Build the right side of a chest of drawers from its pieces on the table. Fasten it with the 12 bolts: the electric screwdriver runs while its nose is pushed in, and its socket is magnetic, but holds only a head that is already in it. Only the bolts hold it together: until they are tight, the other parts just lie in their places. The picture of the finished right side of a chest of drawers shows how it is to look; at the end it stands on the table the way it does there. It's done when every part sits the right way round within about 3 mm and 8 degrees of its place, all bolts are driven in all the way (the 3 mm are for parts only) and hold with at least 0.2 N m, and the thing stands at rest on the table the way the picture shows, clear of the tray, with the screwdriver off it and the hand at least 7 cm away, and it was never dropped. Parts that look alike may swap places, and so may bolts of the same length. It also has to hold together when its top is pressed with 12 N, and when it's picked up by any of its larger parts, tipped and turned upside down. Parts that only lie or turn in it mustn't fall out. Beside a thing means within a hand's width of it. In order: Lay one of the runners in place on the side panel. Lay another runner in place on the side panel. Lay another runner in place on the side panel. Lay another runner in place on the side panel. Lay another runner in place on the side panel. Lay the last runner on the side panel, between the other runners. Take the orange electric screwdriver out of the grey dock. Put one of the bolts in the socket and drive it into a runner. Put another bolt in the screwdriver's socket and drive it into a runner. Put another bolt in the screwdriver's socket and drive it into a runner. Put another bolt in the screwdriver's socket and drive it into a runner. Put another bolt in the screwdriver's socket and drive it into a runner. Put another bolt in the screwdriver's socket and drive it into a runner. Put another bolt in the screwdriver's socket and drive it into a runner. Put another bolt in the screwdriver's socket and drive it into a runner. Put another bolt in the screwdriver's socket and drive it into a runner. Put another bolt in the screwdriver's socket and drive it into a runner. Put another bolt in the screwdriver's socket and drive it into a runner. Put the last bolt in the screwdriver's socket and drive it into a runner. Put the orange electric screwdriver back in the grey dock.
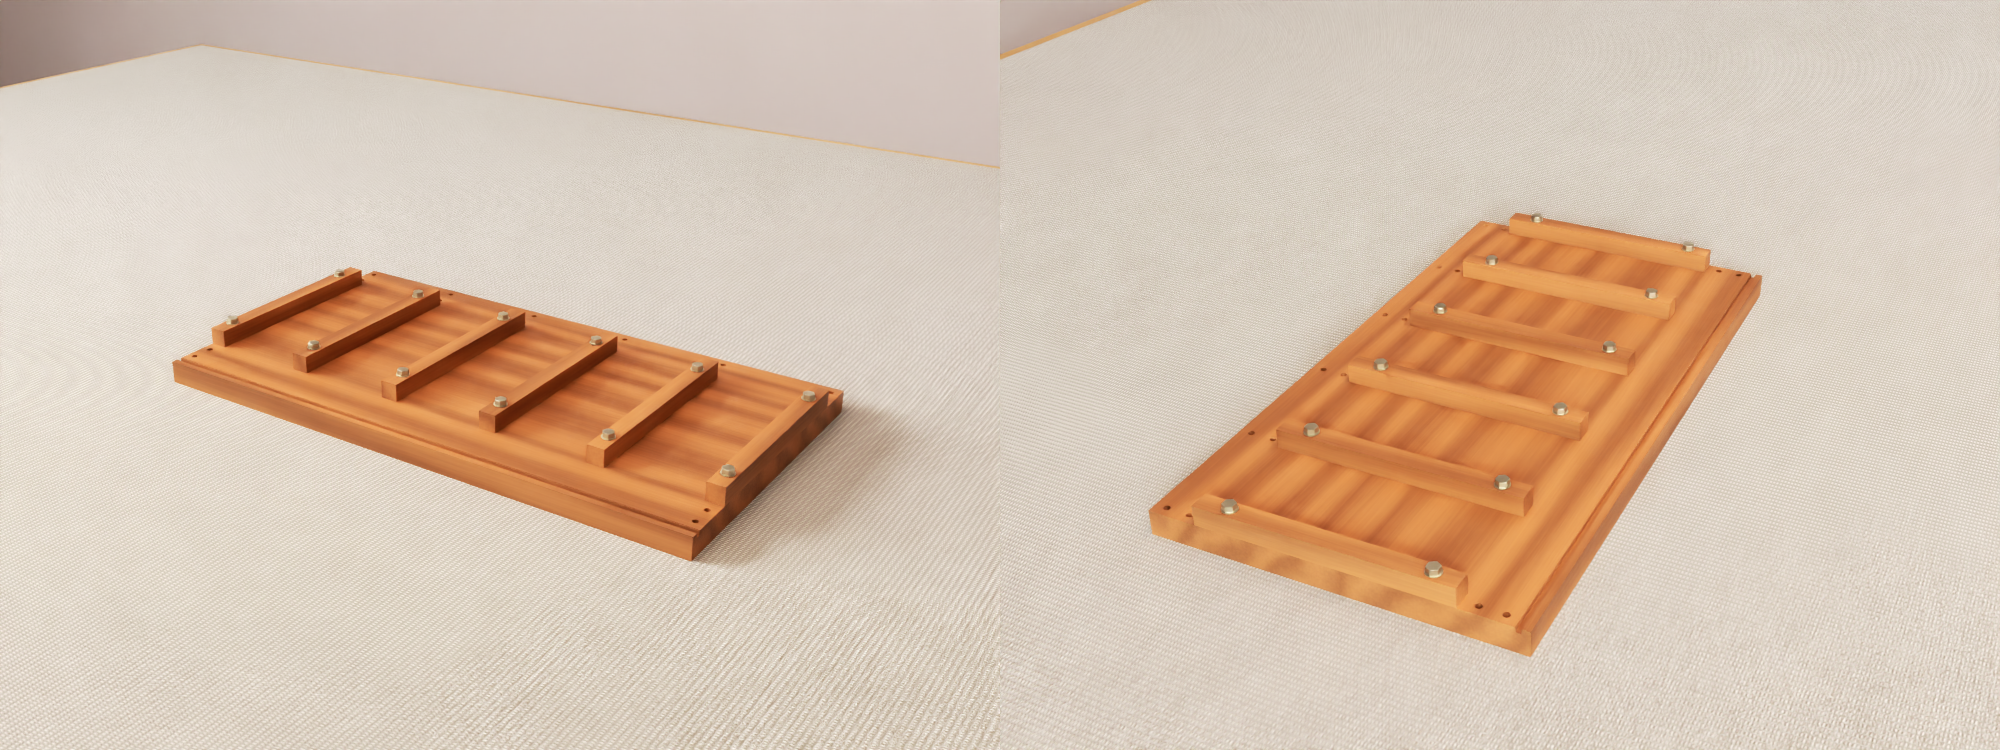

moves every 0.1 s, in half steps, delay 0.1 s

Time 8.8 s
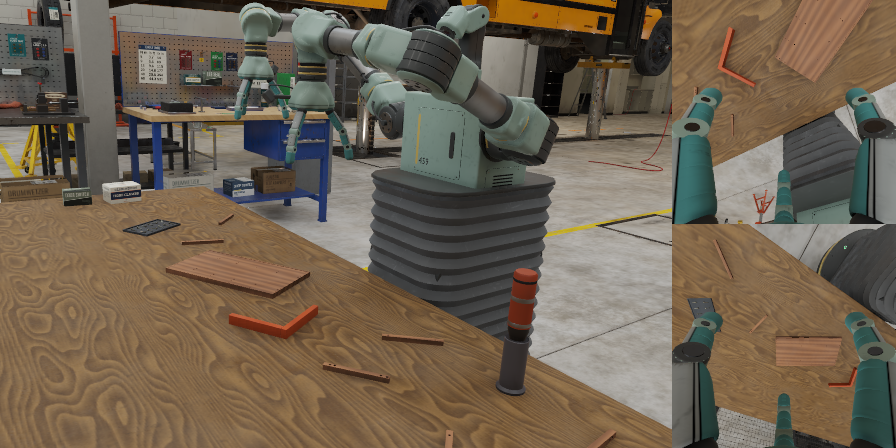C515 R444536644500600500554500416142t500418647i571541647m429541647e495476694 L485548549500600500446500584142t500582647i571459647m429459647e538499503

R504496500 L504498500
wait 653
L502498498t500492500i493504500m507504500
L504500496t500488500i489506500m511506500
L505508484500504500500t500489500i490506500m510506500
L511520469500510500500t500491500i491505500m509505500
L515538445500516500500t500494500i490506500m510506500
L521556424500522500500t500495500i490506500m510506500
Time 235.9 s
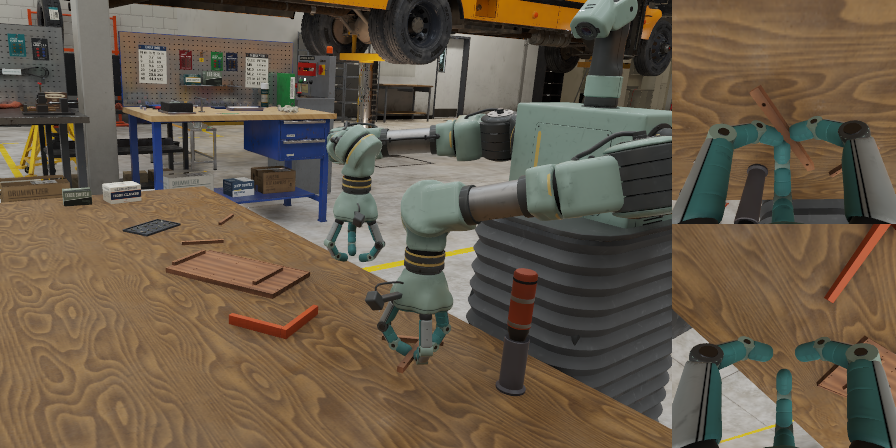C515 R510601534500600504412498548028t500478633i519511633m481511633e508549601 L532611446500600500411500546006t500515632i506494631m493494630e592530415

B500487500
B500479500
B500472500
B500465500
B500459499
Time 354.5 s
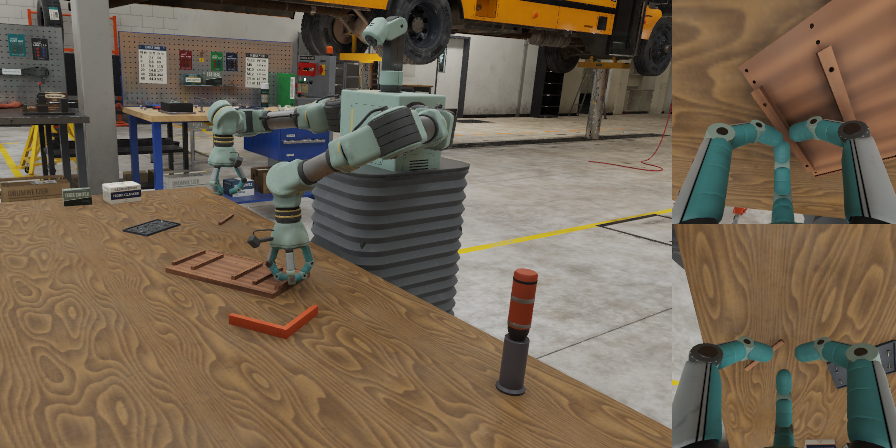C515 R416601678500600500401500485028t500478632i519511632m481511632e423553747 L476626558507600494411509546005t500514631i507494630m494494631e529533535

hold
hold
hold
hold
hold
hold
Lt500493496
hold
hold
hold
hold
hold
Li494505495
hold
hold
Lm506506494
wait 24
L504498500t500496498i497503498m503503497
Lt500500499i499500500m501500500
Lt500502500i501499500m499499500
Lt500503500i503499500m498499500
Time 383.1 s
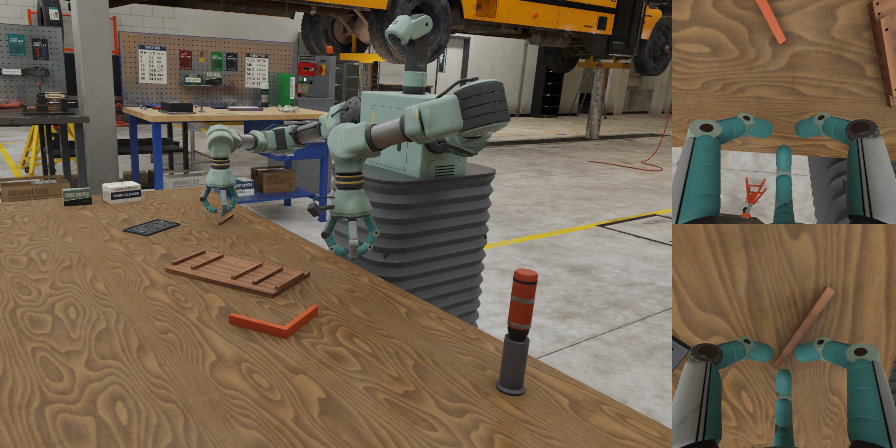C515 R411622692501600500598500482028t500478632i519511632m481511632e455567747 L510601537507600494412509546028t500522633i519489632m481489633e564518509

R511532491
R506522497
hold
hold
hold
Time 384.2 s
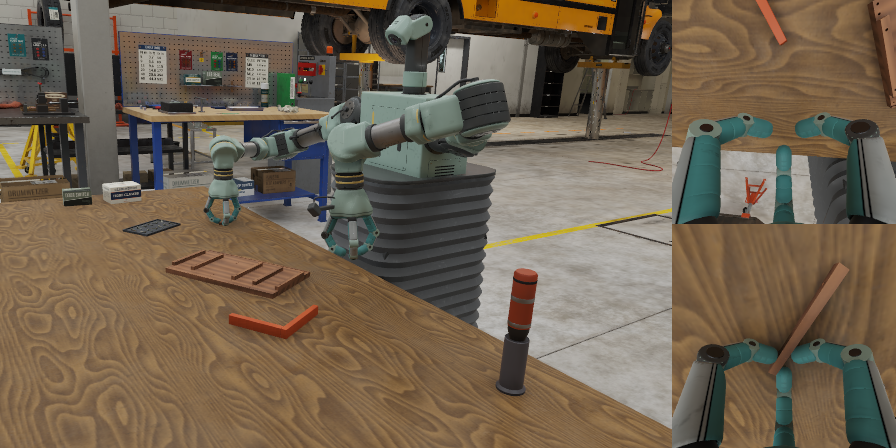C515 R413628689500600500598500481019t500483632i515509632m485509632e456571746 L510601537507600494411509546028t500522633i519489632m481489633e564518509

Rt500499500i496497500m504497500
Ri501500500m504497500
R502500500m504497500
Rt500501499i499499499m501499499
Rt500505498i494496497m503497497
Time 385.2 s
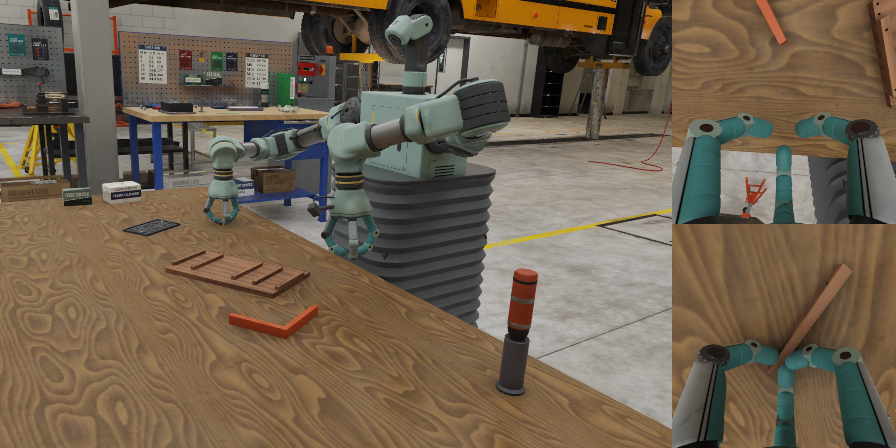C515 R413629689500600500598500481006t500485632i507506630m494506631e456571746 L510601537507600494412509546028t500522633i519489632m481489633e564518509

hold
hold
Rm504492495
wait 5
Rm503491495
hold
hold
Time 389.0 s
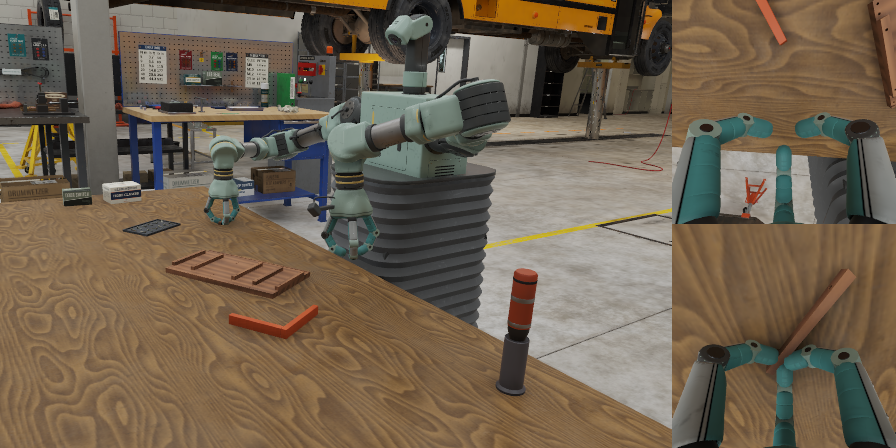C515 R413628689500600500598500481005t500485632i506506630m493505631e456571746 L510601537507600494411509546028t500522633i519489632m481489633e564518509

R509434491496490498500
R518420477494478497500
R534420455486458495500 L502498502
R550432432481440492500m501492497 L500496504502502502500
R564446409475422492500 L488494519506504505500
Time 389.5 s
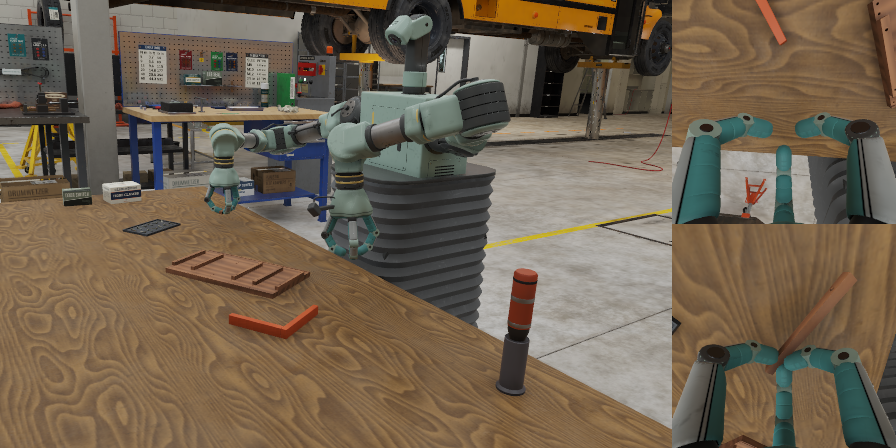C515 R415617686501600497600499490005t500485632i505506630m492505632e454566746 L510601537507600494411509546028t500522633i519489632m481489633e564518509

R573458396468412493500i495491492 L477490534511508509500
R578462388464406497500m502493497 L459486559521514514500
R580466387462404499500 L445480582528518521500
R580466387460404503500 L431476596532522525500
R580466387457404504500e479538442 L425472606536524529500
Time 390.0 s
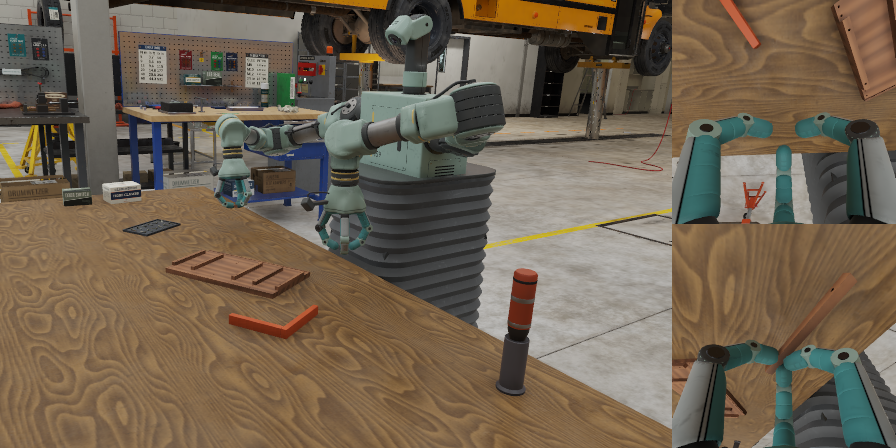C515 R429609666511598481589499546005t500485632i505506630m492505632e450567741 L504599544501600503414499551028t500522633i519489632m481489633e562519510

R580468389455406508500 L422472610535526531500
R580468389453408512500 L422474612535526533500
R580468389448412516500 L422474612535524535500
R580468389446414519500 L420474613535524537500
R580468389444416523500e486548425 L418474611533524537500e447544511
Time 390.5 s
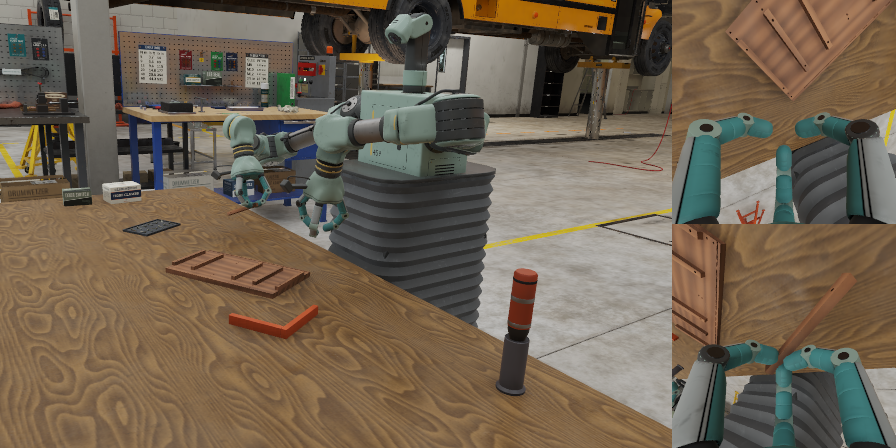C515 R444603644524590464544523587005t500485632i505506630m492505632e446574729 L488595566484595526427471562028t500522633i519489632m481489633e554525510

R580468387443416527500 L418476611533524539500
R578468388443420529500 L420476609531522539500
R576468392443424531500 L422476608531520539500
R568472406447436528500 L434478595525516536500
R557478423456448524500 L445484580521514530500
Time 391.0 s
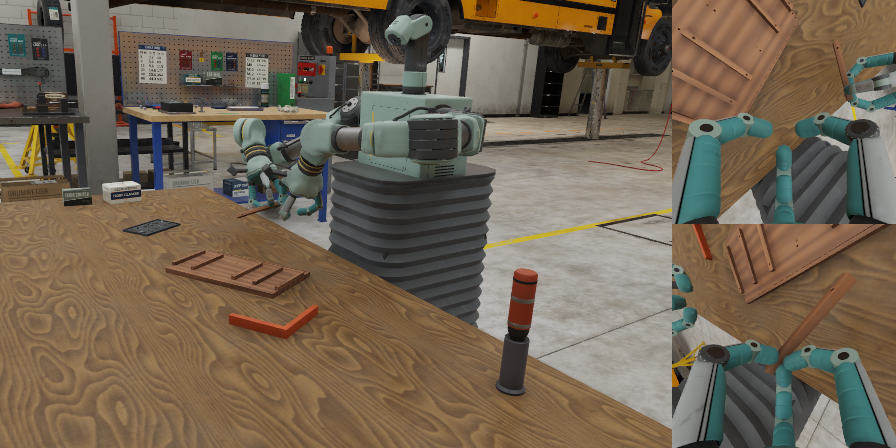C515 R460597622534579448487558580005t500485632i505506630m492504632e443583714 L471590588468581549448442562028t500522633i519489632m481489633e543534513

R541484447469466515500 L463488555514510521500
R525490468481480510500e507518470 L479492534509506513500
hold
R506496495496496502500 L497496506502500504500
Ri496490493
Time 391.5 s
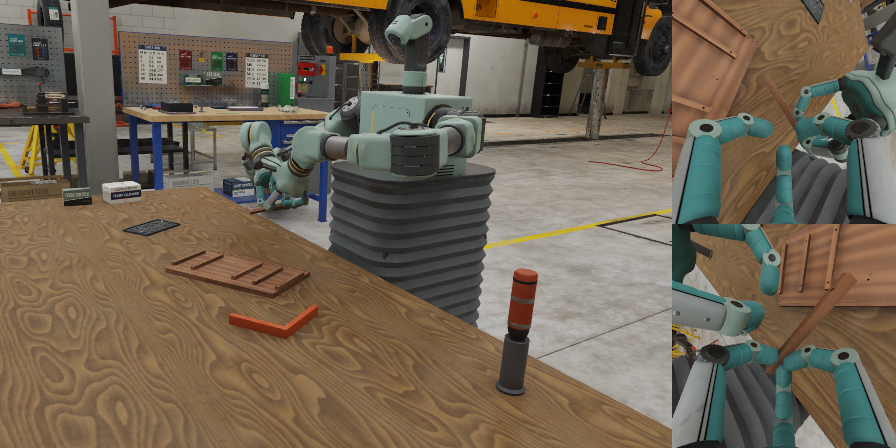C515 R467594611539571442462570561005t500485632i505506630m492504632e443587706 L463587599461571559461429559028t500522633i519489632m481489633e537540516

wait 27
Rt500509494
L502498502
L502500504500502498500
L497506510499504492500
L488516517497508484500
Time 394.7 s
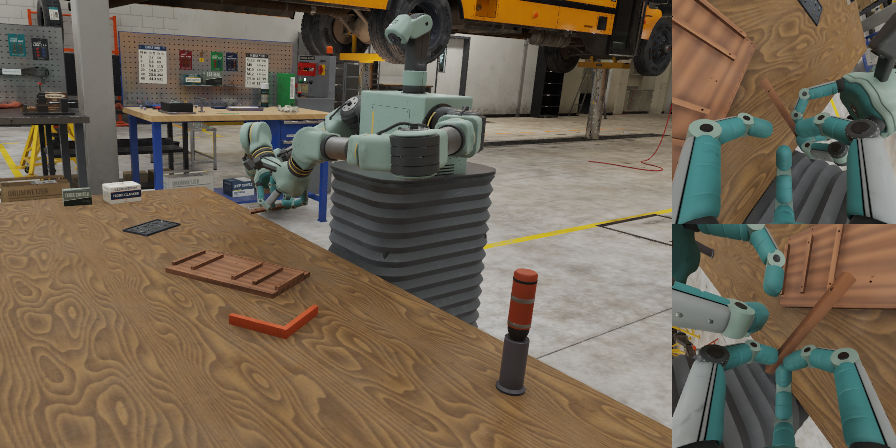C515 R468594610539571441462571559005t500485632i505505630m492504632e444587706 L463587600460570559461429559028t500522633i519489632m481489633e537540516

L484524525496510480500
L481528528496512478500
L486526527497510484500
L490522521499506490500
L497516516
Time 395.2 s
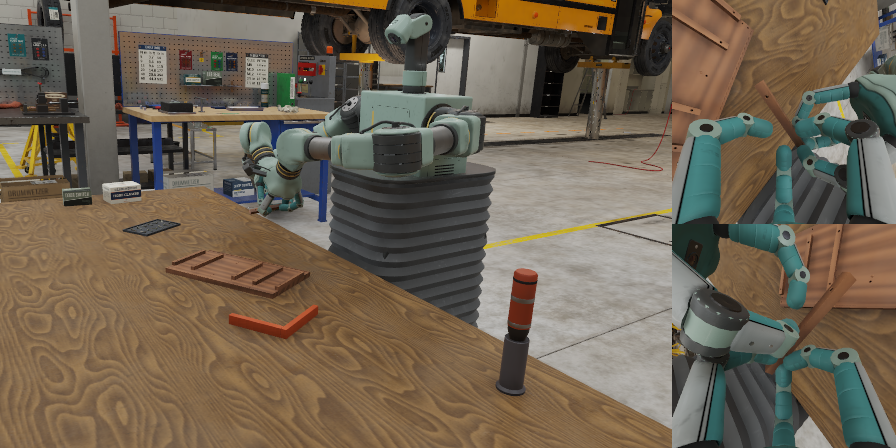C515 R468594610539571441462571559005t500485632i505505630m492504632e444587706 L460592604473575560457435563028t500522633i519489632m481489633e528540521

hold
L500504504
hold
hold
hold
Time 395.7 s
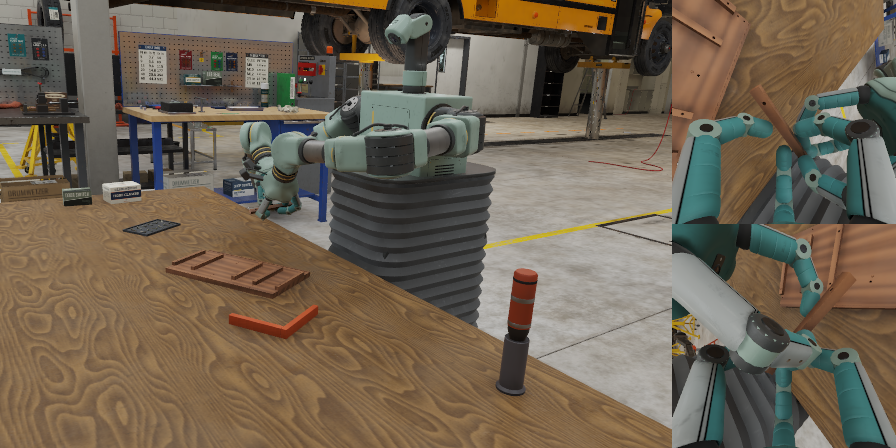C515 R468593610539571441462571559005t500485632i505505630m492504632e444587706 L459595606475576560456436563028t500522633i519489632m481489633e525542523

Lt500494500i496503500m504503500
hold
Li496502500m504502500
Lt500496500i496502500m504502500
Li496502500m504502500
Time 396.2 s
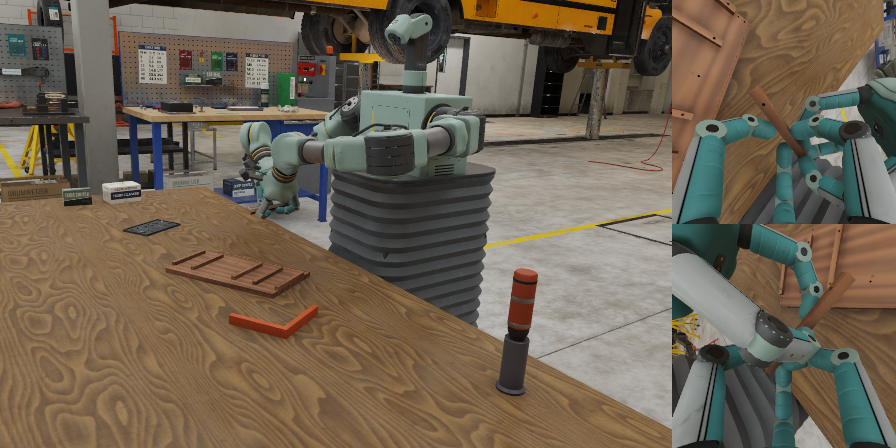C515 R468594610539571441462571559005t500484632i505505630m492504632e444587706 L459595606475576560456436563018t500517633i515491632m485492633e525542523

Lt500502500i496502500m504502500
Li496503500m504503500
Li496503500m499500500
Ri497491494 Li496503500m499500500
Li495503500
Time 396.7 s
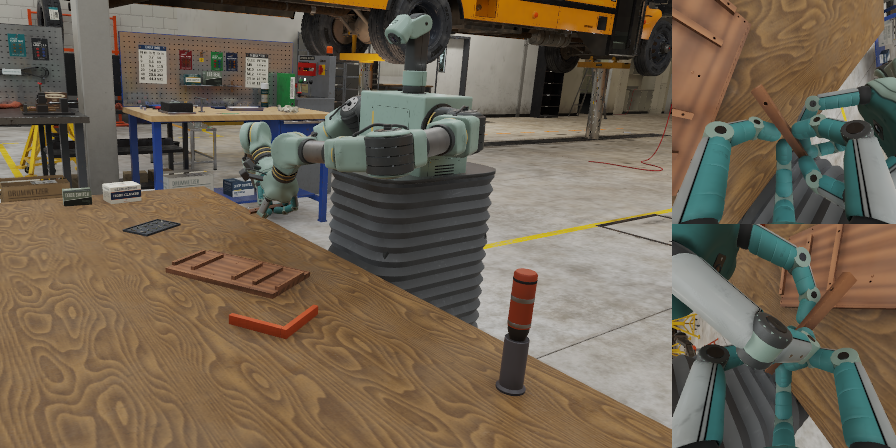C515 R468594610539571441462571559005t500484632i505505630m492504632e444587706 L459595606475576560456436563013t500518633i510494633m489493633e525542523

Lt500496498i497502497m505503497
Lt500493496i494504494m509505494
Lt500491495i492505491m512507492
Li493505493m508506494
Lt500492496i493506494
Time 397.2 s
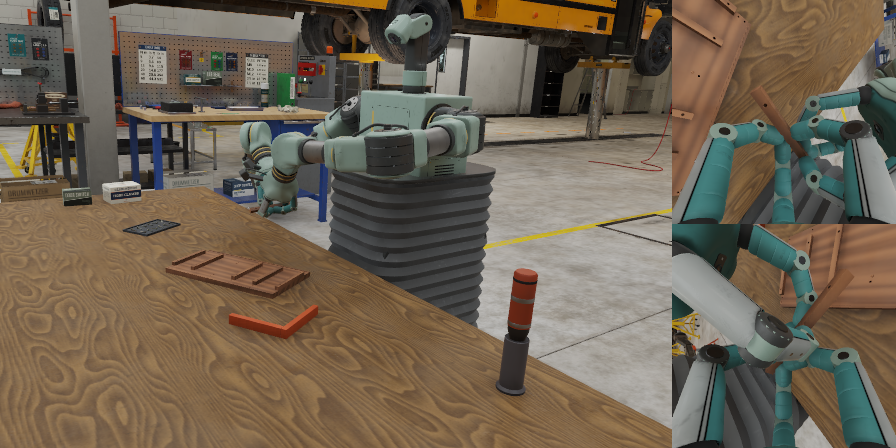C515 R468593610539571441462571559005t500484632i505505630m492504632e444587706 L459595606475576560456436563006t500516631i506495631m494494630e525542523

Rt500510494 Li492506494
Lm506507496
hold
hold
Lm507506494
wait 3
Rt500505497i498496497m501497499
Rt500499500i499500500m501500500
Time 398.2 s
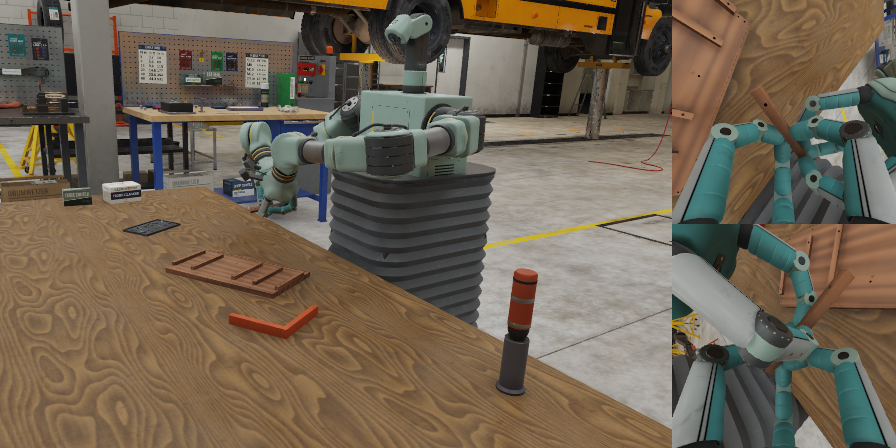C515 R468594610539571441462571559005t500484632i505505630m492504632e444587706 L459595606475576560456436563005t500516632i506495631m494494631e525542523

Rt500498500i501501500m499501500
Rt500497500i503501500m497501500
Rt500497500i504502500m496502500
Rt500493500i511505501m490506500
Rt500492500i513506502m489507500
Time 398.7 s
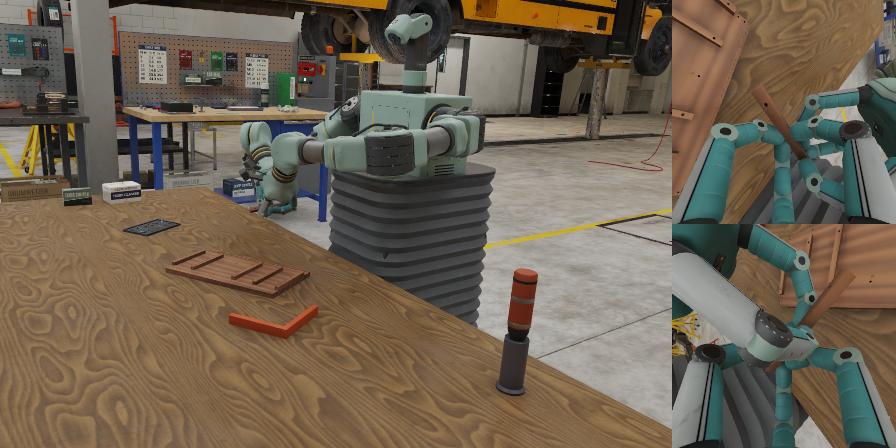C515 R468594610539571441462571559011t500481633i508507630m490506632e444587706 L459595606475576560456436563005t500516632i506495631m494494631e525542523

Rt500496500
Ri507503502 Li492506493
hold
hold
Ri501500500
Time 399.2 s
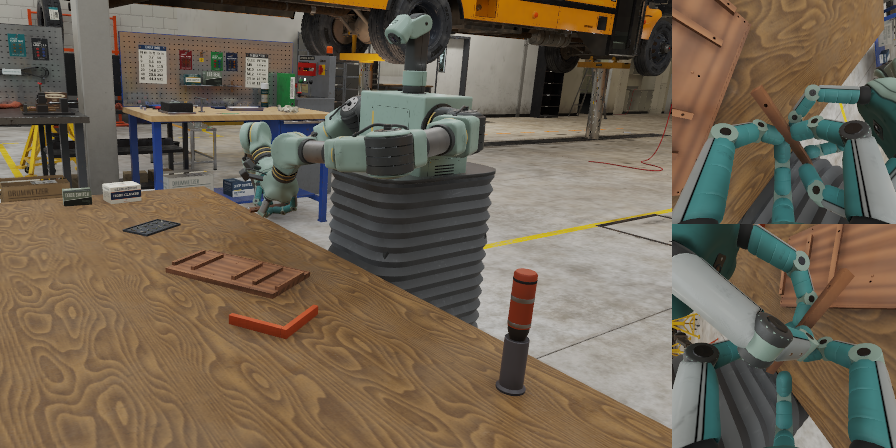C515 R468594610539571441462571559033t500475633i520512632m479512632e444587706 L459595606475576560456436563005t500516632i506495631m494494631e525542523

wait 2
Lt500493497
hold
Li492506492
R502494502 Lt500493496
R497486510
R488472521 Li493505493
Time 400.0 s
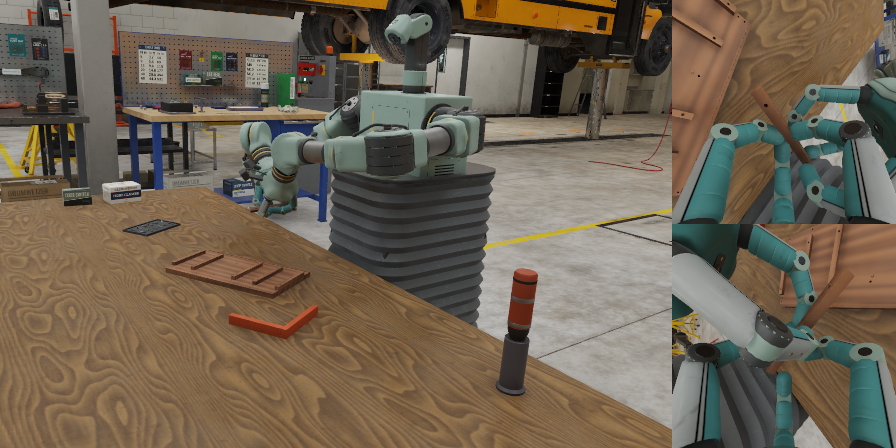C515 R468593610539571441462571559034t500475633i522513633m479512632e444587706 L459595606475576560456436563005t500516632i506495631m494494631e525542523

R475462538504500502500t500502499i499499499m501499500 L502498500498500498500
R463456559507500507500t500504498i495497497m504497498 L500500498498498498500
R447466576517500512500t500507497i491495496m508495496 L495504492495494494500i492506493
R436484589528500519500t500508496i490494494m510494494 L484514481487490489500
R429508596538500525500i492495496m508495496 L467528465478482478500
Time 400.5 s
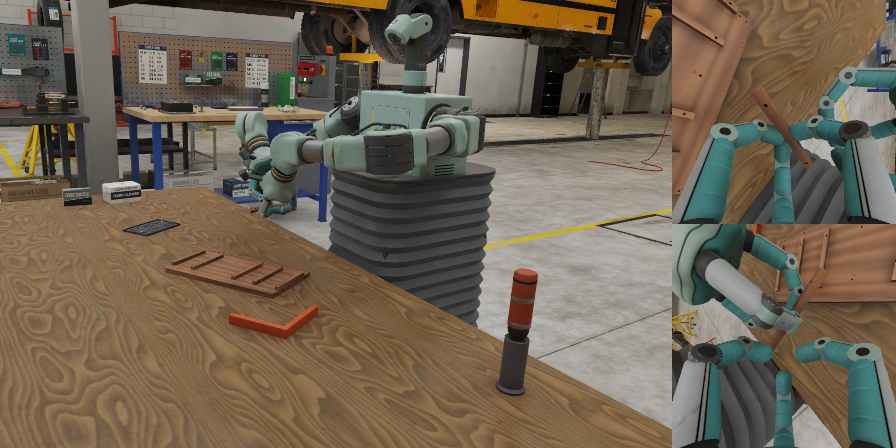C515 R462588618537574443460568562025t500479631i518510630m482510631e441580712 L459595605475577559455437563005t500516632i506495631m494494631e525541523

R425524600546500530500t500496503i505503504m495503504 L451544446467472469500
R423534600549500532500 L438554432457462462500
R421538600551500533500e487430531 L431562422449456459500t500493497
R423540598551500533500 L427564419447454461500e409462598
R423540596551500533500 L427568419445452463500
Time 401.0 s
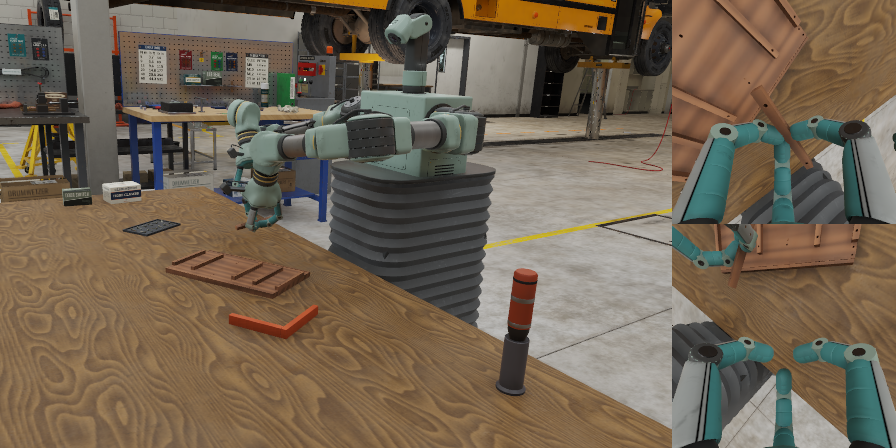C515 R447593638522592467450539577026t500478632i518510632m482510632e438564722 L450604595484591538433462564005t500516632i506495631m494494631e515535532

R432534588548500530500 L434566428450456470500
R443526573540500528500 L447564441456464478500
R461518553528500521500 L463556459467474487500
R477510532517500514500 L480548474481484492500
R491504515509500507500 L493532487490492497500
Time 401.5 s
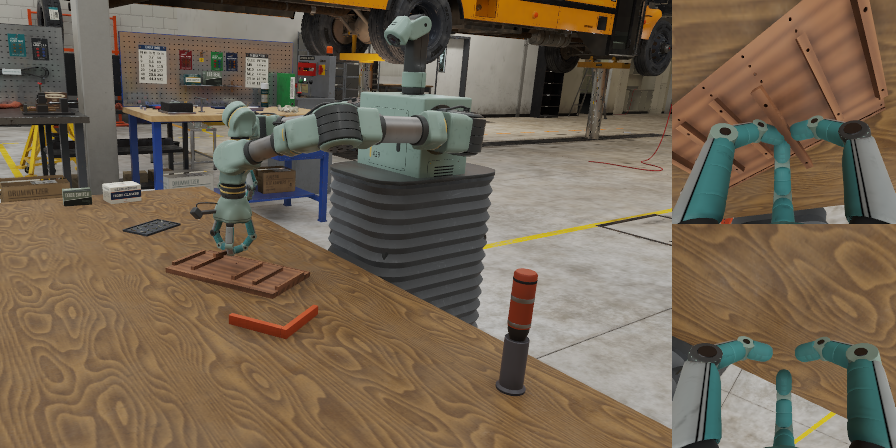C515 R433600655503600496445505584029t500477633i519511633m481511633e437555726 L438618581498600505413496549005t500516632i506495631m494494631e500534551

R497500506 L499520494
hold
hold
hold
hold
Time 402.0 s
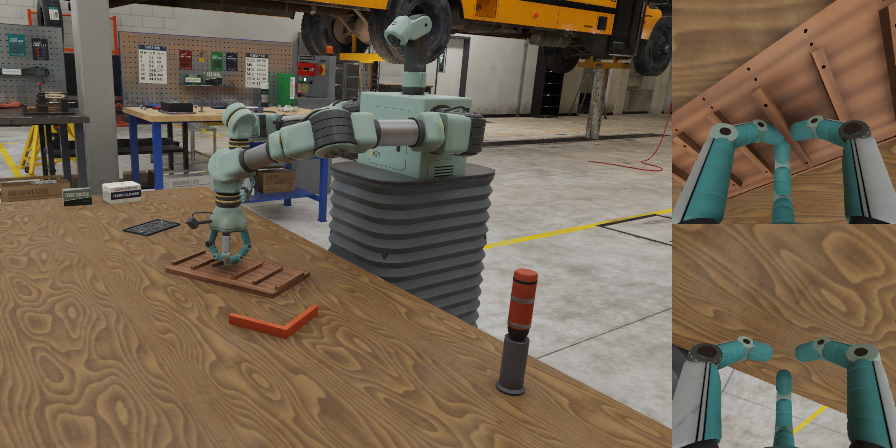C515 R431601657500600500445500584029t500477633i519511633m481511633e437554726 L436623579499600500411499546005t500516632i506495631m494494631e498537554

hold
hold
hold
hold
hold
hold
hold
Li492506492
hold
hold
hold
hold
hold
hold
hold
hold
hold
hold
Lt500494497
hold
hold
hold
hold
hold
hold
hold
hold
hold
hold
hold
hold
Li491506492
hold
hold
hold
hold
hold
hold
hold
hold
hold
hold
hold
hold
hold
hold
hold
Li491506491
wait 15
L504500498506498499500
L504504498514496497500
L506506499516496495500
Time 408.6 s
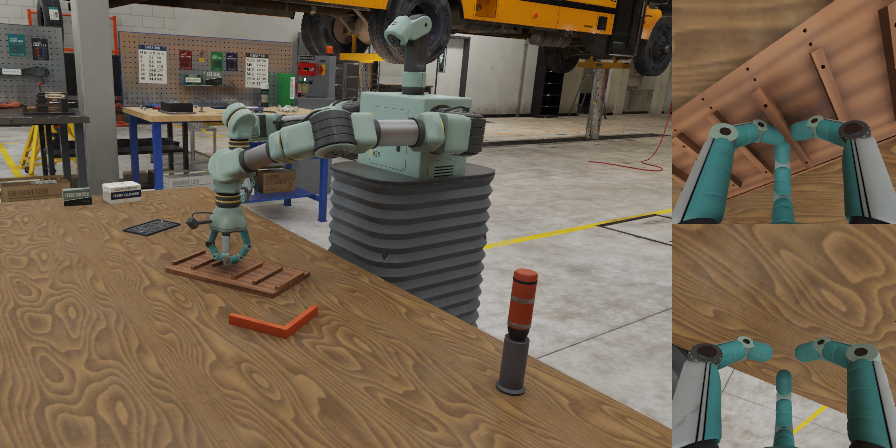C515 R431601657500600500445500584029t500477633i519511633m481511633e437554726 L436623579499600501411499546005t500516632i506495631m494494631e498537554

L504506498
L504506500506498499500
L504504500
L504504500
L504504500
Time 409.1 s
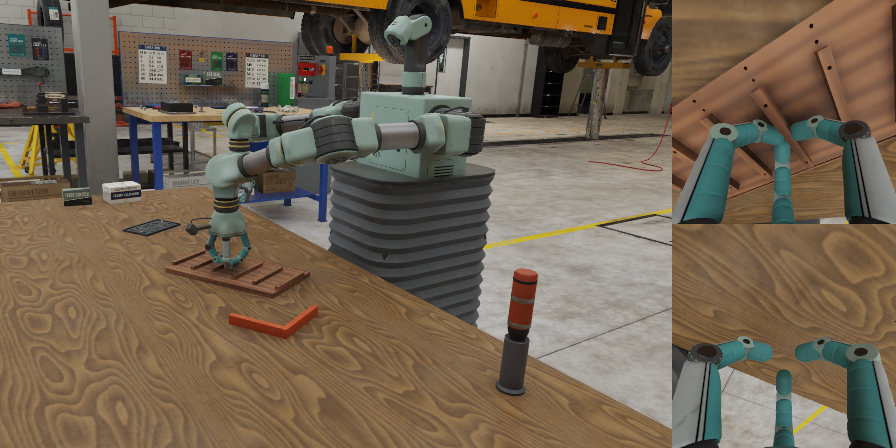C515 R431601657500600500445500584029t500477633i519511633m481511633e437554726 L436624579501600508410497544005t500516632i506495631m494494631e498540553

L504504500
L502504498
hold
L502502498
L504502500
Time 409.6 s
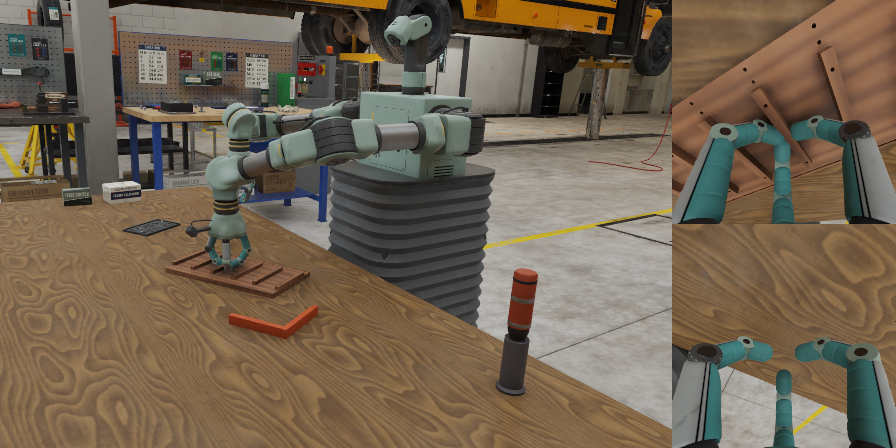C515 R431601657500600500445500584029t500477633i519511633m481511633e437554726 L436626579501600508410497544005t500516632i506495631m494494631e498541553

L504502500
L504502500t500494498
hold
L504502500
hold
L504498500
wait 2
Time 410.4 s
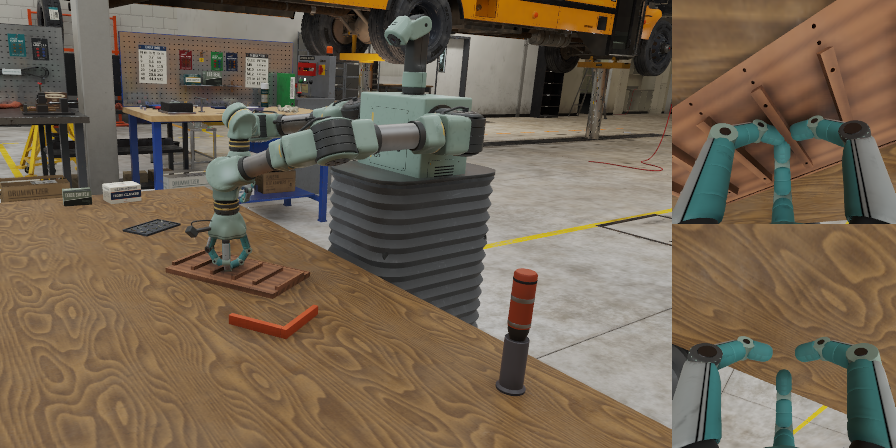C515 R431601657500600500445500584029t500477633i519511633m481511633e437554726 L436626579501600508410497544005t500515632i506495631m494494631e498541553

hold
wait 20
Li491506490
hold
hold
Lt500494497i493505493
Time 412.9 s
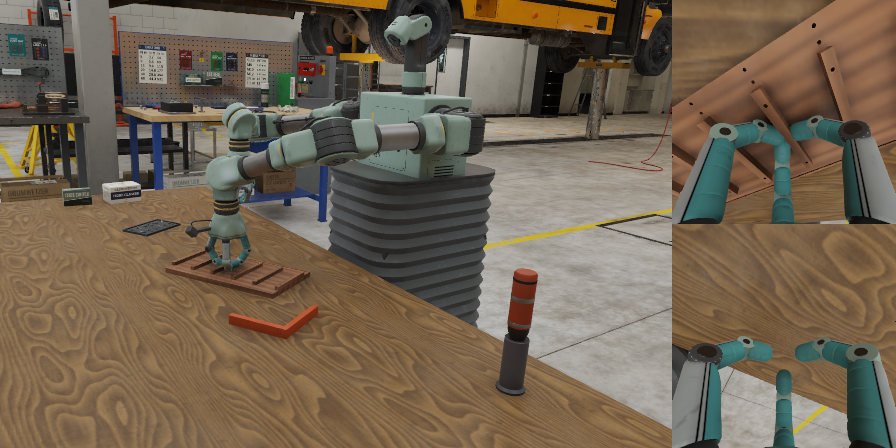C515 R431601657500600500445500584029t500477633i519511633m481511633e437554726 L436626579501600508410497544005t500516632i506495631m494494631e498541553

hold
hold
Lt500494498i492506493
hold
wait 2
Lt500494497
